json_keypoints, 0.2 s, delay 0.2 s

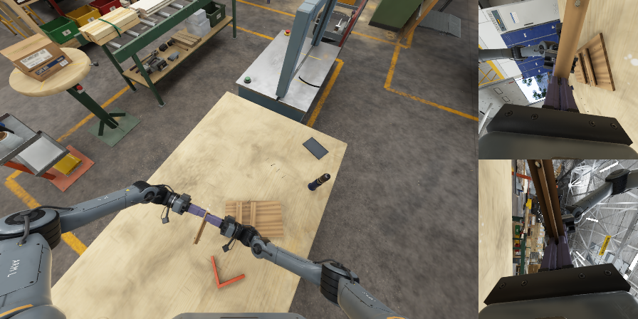R 301 140 167, 37 89 26, -46 -7 89, 5. L 318 165 182, -34 -91 -24, 46 6 -89, 6. Base. Head 0 64. Camera 222 0 929, 44 0 -90, 0 -100 0
{"right": {"points": [256.5, 33.6, 135.8, 307.1, 141.2, 156.3, 295.5, 139.4, 178.6]}, "left": {"points": [359.2, 274.4, 210.6, 324.4, 166.2, 170.0, 312.4, 164.5, 193.2]}, "base": [0.0, 0.0, 0.000], "head": [0.002, 1.118]}

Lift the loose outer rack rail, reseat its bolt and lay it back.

{"right": {"points": [255.5, 29.3, 133.8, 305.3, 136.6, 156.6, 296.1, 135.2, 174.4]}, "left": {"points": [361.3, 279.3, 211.4, 325.2, 171.1, 172.8, 315.9, 169.7, 190.6]}, "base": [0.1, 0.1, 0.000], "head": [0.004, 1.118]}
